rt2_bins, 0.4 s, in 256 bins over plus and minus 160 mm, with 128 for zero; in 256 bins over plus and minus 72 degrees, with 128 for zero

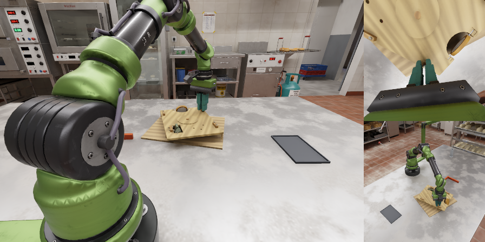R 504 -229 58, 0 0 -100, 61 79 0, 11. Camera -174 -122 314, 90 -2 -43, -3 -100 -1

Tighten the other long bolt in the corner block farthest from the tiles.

0 127 126 128 128 129 188 224
